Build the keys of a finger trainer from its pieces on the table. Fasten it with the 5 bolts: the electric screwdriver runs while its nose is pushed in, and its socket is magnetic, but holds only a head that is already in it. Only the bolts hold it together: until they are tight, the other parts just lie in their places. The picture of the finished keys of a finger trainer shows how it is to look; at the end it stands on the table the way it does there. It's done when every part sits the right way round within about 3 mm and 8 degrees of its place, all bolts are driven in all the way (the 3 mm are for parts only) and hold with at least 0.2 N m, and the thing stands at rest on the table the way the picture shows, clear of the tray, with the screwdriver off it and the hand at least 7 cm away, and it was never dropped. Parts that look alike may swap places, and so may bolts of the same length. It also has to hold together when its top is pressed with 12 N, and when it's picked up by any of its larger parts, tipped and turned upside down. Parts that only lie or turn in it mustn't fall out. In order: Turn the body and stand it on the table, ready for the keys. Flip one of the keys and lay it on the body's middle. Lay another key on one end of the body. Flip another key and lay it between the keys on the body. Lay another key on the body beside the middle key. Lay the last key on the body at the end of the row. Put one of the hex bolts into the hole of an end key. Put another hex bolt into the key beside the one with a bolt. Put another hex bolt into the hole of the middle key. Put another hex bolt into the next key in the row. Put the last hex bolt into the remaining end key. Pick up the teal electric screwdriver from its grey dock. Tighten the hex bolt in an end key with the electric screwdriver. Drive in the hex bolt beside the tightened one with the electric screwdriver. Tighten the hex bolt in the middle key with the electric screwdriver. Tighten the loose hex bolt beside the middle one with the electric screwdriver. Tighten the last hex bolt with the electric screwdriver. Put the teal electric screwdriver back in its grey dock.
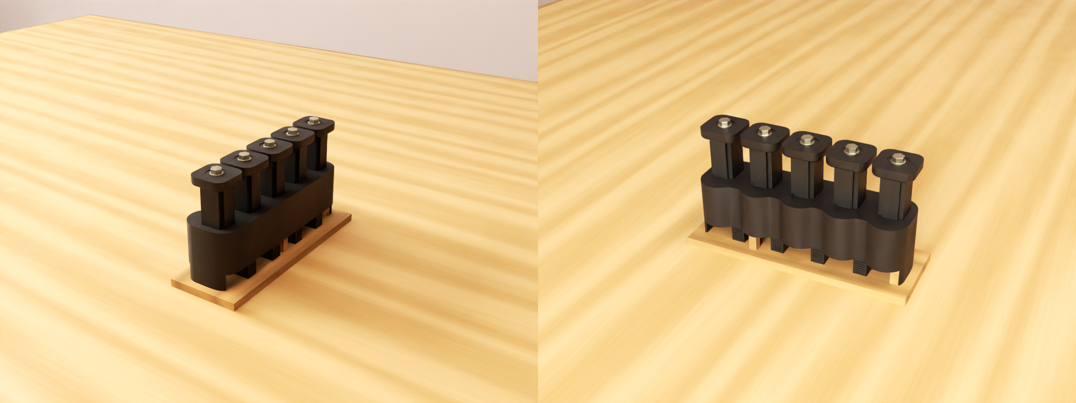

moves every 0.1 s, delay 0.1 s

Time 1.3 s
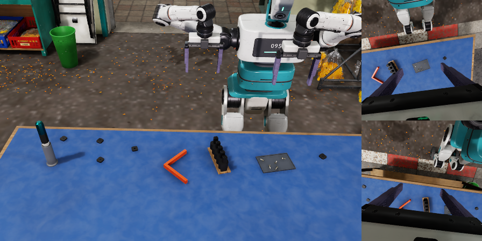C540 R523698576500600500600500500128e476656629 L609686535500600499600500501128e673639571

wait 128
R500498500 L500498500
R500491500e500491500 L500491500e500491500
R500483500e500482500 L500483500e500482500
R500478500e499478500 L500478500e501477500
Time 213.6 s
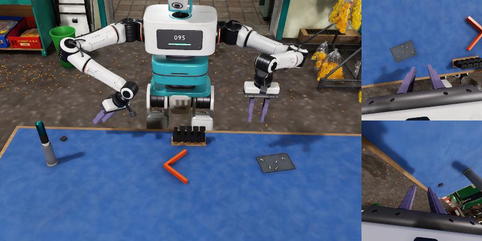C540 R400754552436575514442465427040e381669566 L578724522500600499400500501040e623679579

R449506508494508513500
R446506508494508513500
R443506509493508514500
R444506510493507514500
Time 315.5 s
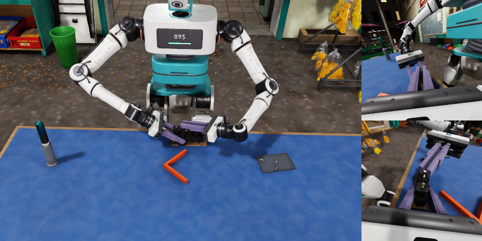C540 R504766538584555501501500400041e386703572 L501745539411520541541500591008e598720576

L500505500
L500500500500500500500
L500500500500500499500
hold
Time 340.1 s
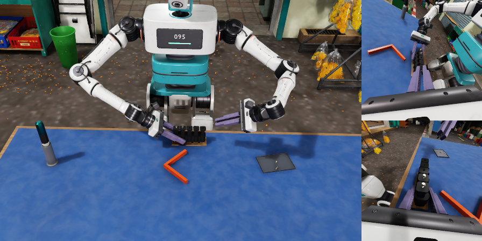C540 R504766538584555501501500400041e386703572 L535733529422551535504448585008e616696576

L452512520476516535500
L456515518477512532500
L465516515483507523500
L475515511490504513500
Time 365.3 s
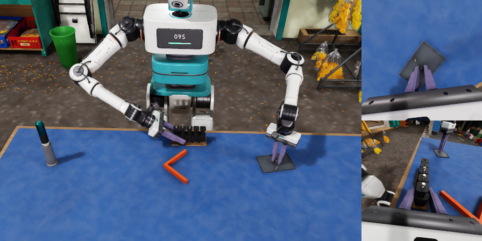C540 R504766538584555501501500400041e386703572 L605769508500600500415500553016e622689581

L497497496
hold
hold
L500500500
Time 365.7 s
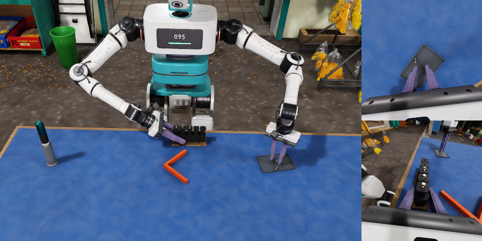C540 R504766538584555501501500400041e386703572 L604767507500600500415500553024e621689579

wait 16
L500500500499500500493
L500501499
L501503499500500500500
L501504500
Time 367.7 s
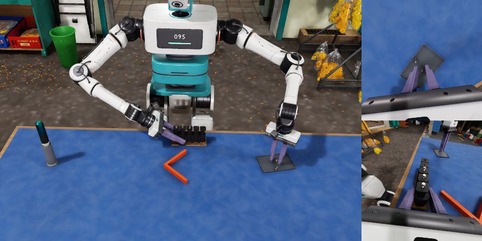C540 R504766538584555501501500400041e386703572 L604767507500600499415501553017e622689580

L500504500
L500505500
L500505500
L500505500
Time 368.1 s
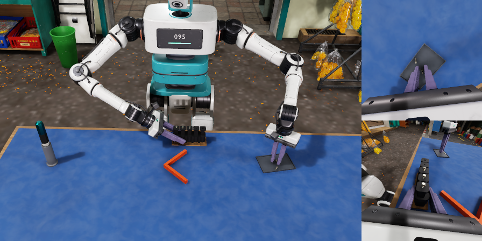C540 R504766538584555501501500400041e386703572 L604769507500600499415501553017e621689579

L500504500
L500504501
L499504501
L500505500
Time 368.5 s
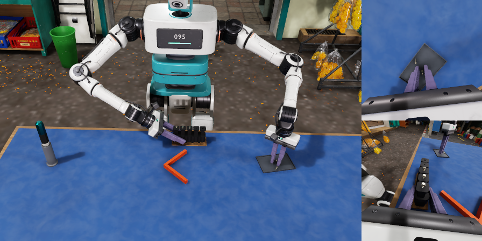C540 R504766538584555501501500400041e386703572 L605770507500600499415501553017e621690579

L500500500
hold
hold
hold
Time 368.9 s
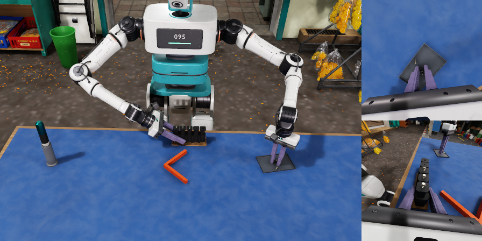C540 R504766538584555501501500400041e386703572 L604770507500600499415501553017e621690579

hold
hold
hold
hold
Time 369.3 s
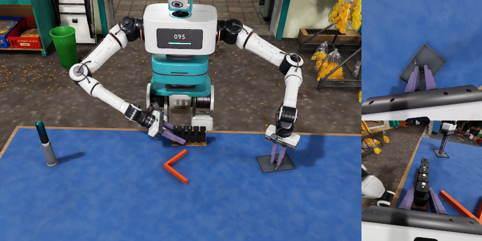C540 R504766538584555501501500400041e386703572 L604770507500600499415501553017e621690579

L499500500
L499499501500500500492
hold
hold
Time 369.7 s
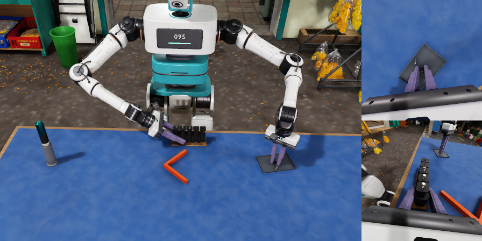C540 R504766538584555501501500400041e386703572 L604770507500600499415501553017e621690579

hold
hold
hold
L500500500500500500495
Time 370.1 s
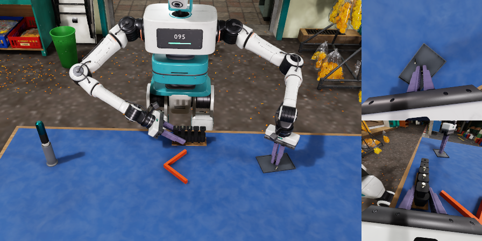C540 R504766538584555501501500400041e386703572 L604770507500600499415501553009e621690580

L500500500500500500495
L500499500
L500495500
L501490500
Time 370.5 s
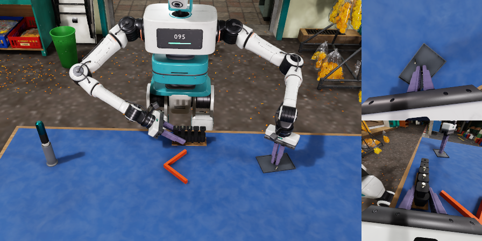C540 R504766538584555501501500400041e386703572 L604770507500600499415501553008e621690580

L501488500
L501490500
L500494500
hold
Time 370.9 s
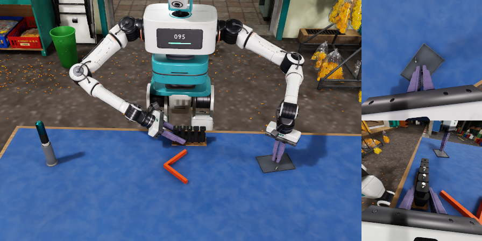C540 R504766538584555501501500400041e386703572 L605766507500600499415501553008e622688580

hold
hold
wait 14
L498499500500501501500
L491497503502505504500
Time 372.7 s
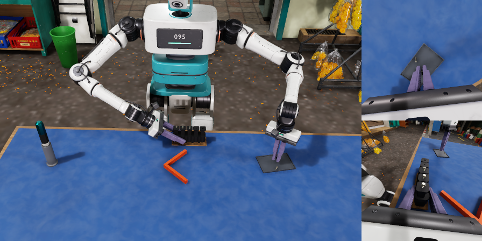C540 R504766538584555501501500400041e386703572 L604765507500600499415500553008e622688580

L481494507503510508500
L466490513505516515500
L456486519506521520500
L453485520505523523500
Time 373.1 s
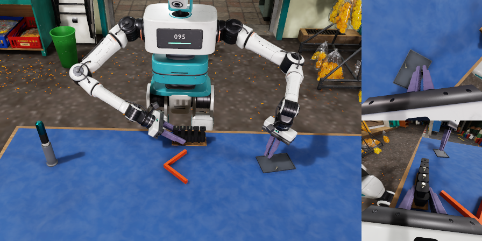C540 R504766538584555501501500400041e386703572 L593762511484598506428484568008e622688580

L452485520504522524500
L450485521502522526500
L448484521500522527500
L450484520498520527500
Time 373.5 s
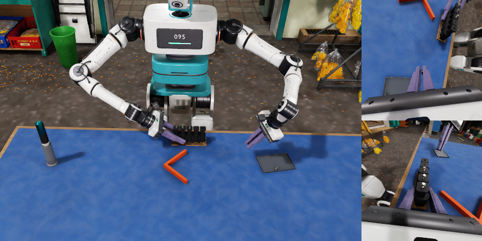C540 R504766538584555501501500400041e386703572 L571755520453586520466462586008e620691579

L452485519497518527500
L453485519496517528500
L453484519494515529500
L451483520492514530500
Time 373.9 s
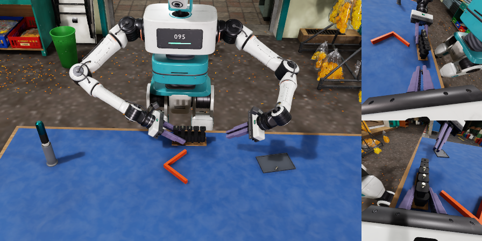C540 R504766538584555501501500400041e386703572 L549748528429563532508463593008e618697578

L449484520491512530500
L451485518491510530500
L456488517492508527500
L464496515493505520500
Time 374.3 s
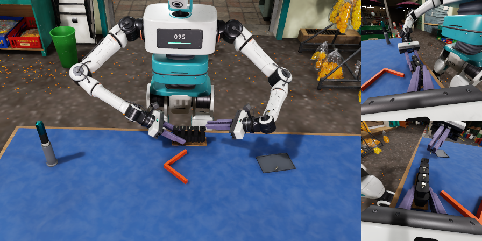C540 R504766538584555501501500400041e386703572 L527741536414532539537487592008e612708579

L473502513495503514500
L484506509498501507500
L493506504
hold
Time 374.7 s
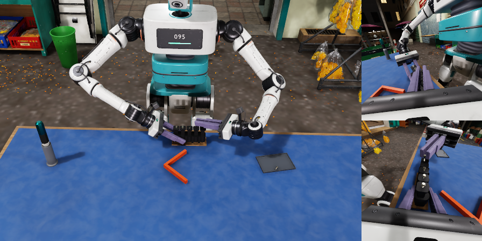C540 R504766538584555501501500400041e386703572 L516742540411519540541500591008e607716581

hold
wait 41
L500501500
L500502498
L499502497
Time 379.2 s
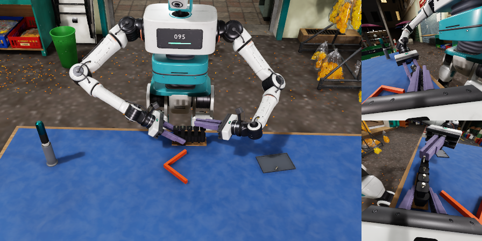C540 R504766538584555501501500400041e386703572 L516743540411520540541500591008e606716581

L500502497
L500503499
L500503500
L500504500
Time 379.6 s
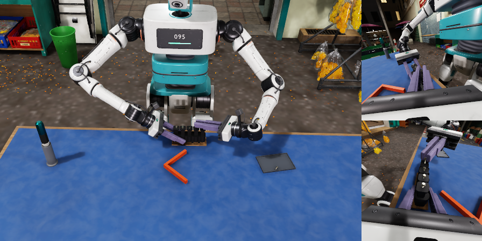C540 R504766538584555501501500400041e386703572 L516744540411519541541500591008e605717580

L500505500
L500505500
L500504500
L499504500
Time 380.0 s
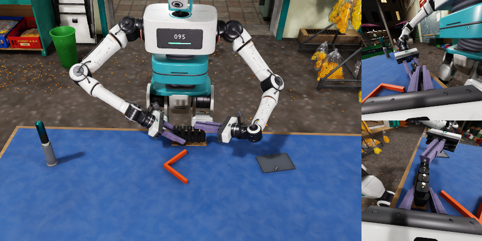C540 R504766538584555501501500400041e386703572 L516746540411519541541500591008e605717580

L500504500
L500503500
L500502500
hold
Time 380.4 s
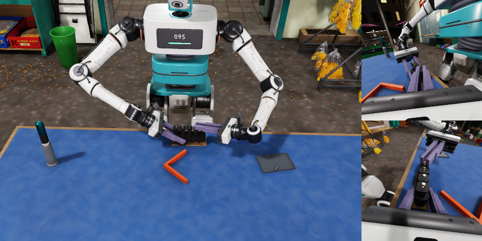C540 R504766538584555501501500400041e386703572 L516747540411519541541500591008e604718580

hold
L500500500500500500500
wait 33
L500500500500500499514
L500500500500500499508
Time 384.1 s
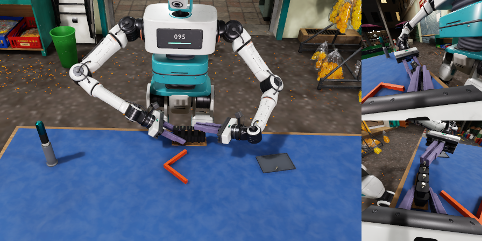C540 R504766538584555501501500400041e386703572 L516747540411519541541500591008e604718580

hold
hold
hold
hold
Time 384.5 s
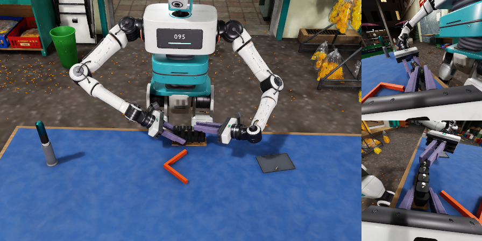C540 R504766538584555501501500400041e386703572 L516747540411520541541500591016e604718580

L501499500
L503497499
L507494497501499499508
L512493494505498495500
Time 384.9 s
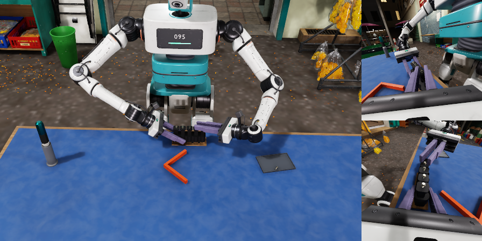C540 R504766538584555501501500400041e386703572 L517746539411520540541499591016e605717580

L518495492512496488500
L525500489523492478500
L529505487530488471500
L529508486532484469500
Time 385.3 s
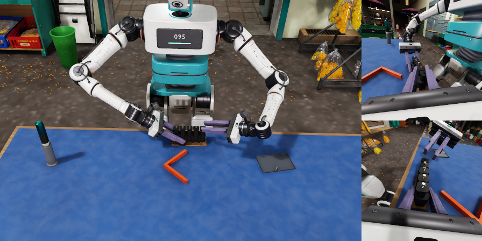C540 R504766538584555501501500400041e386703572 L526745535413531539528466590024e609711579

L528509486531482469500
L529509486530480470500
L530509486529477470500
L529508486528475471500
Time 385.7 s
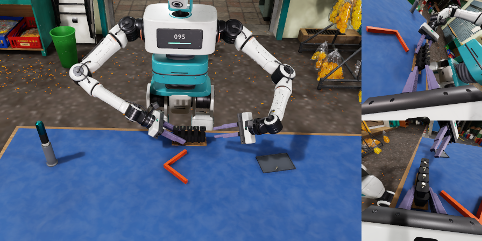C540 R504766538584555501501500400041e386703572 L540749529421551534479426563024e614702577

L529507486527473472500
L530508486525471472500
L530509486524469472500
L531509486523465472500
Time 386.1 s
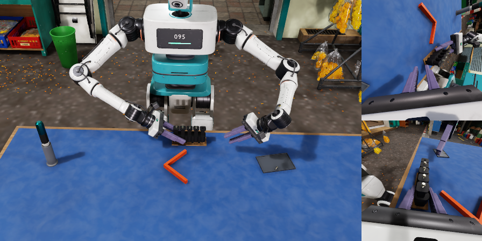C540 R504766538584555501501500400041e386703572 L553752523434570528430429511024e617694576

L532510486521462473500
L531510486519462475500
L530509487517462477500
L530508487515461478500
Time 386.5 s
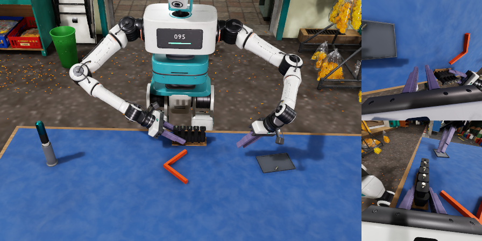C540 R504766538584555501501500400041e386703572 L567757517451585519421466448024e619689576

L530508487512459478500
L531509487510458479500
L530508487508457481500
L530508487506456482500
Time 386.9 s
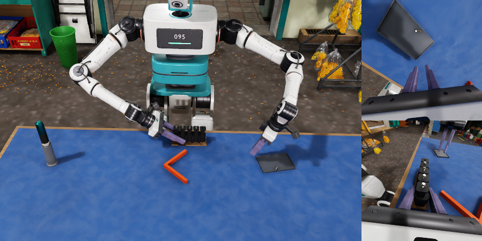C540 R504766538584555501501500400041e386703572 L581760512470595511464499407024e620685576

L530508487504455483500
L531509486501453483500e501494500
L531508485499452484500
L530507486497454487500
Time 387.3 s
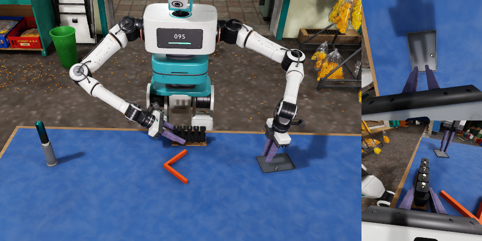C540 R504766538584555501501500400041e386703572 L595764506491600501534504406024e621683577

L526508488496461489500
L519506491496472492500
L510503495497483495500
L504501498498492498500
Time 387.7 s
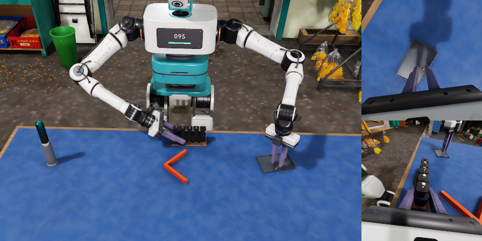C540 R504766538584555501501500400041e386703572 L605766502506600495576492436024e620683576

hold
hold
L500500500
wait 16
L500500500500500500493
L500501500
L499503499
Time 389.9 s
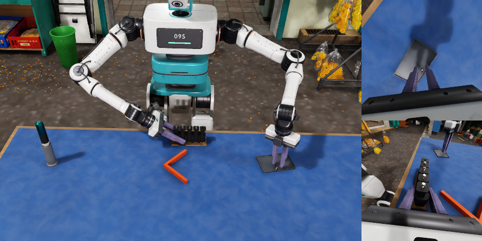C540 R504766538584555501501500400041e386703572 L606767502508600494579490439024e621683576

L499505499
L499506499500501500500
L500505499
L501504499
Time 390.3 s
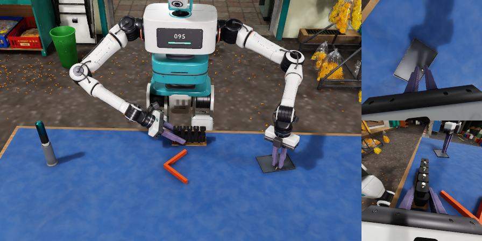C540 R504766538584555501501500400041e386703572 L605768501507600494578490439017e620684576

L501504500
L500505500
L500505500
L500500500
